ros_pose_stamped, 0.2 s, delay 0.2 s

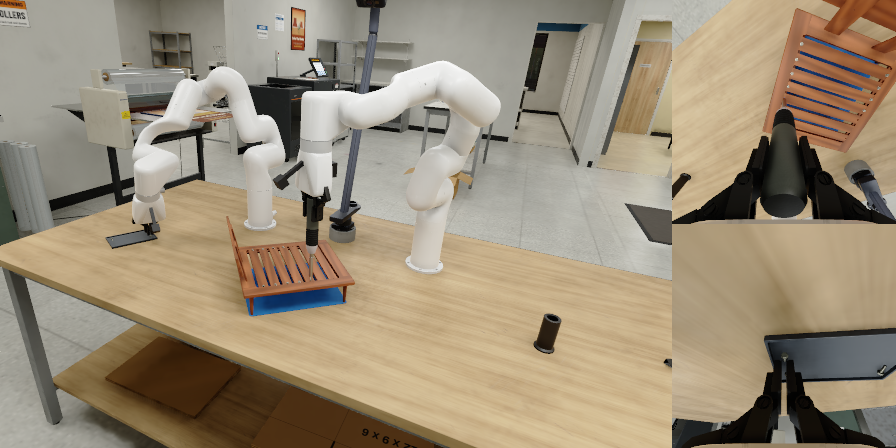R 357 -599 36, -20 -32 -93, 86 -51 0, 5. L 456 103 283, 1 -1 -100, -50 -87 0, 32. Camera 1315 540 646, -85 -37 -38, -42 91 5
right_pose: {position: {x: 0.3567, y: -0.5989, z: 0.0359}, orientation: {x: 0.854, y: 0.484, z: -0.167, w: 0.093}}
right_gripper: {position: 0.0050}
left_pose: {position: {x: 0.4558, y: 0.1034, z: 0.2825}, orientation: {x: 0.966, y: -0.258, z: 0.006, w: 0.002}}
left_gripper: {position: 0.0315}

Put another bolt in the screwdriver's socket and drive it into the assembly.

right_pose: {position: {x: 0.3622, y: -0.5986, z: 0.0335}, orientation: {x: 0.854, y: 0.484, z: -0.167, w: 0.093}}
right_gripper: {position: 0.0077}
left_pose: {position: {x: 0.4568, y: 0.1028, z: 0.2800}, orientation: {x: 0.966, y: -0.258, z: 0.007, w: 0.002}}
left_gripper: {position: 0.0000}
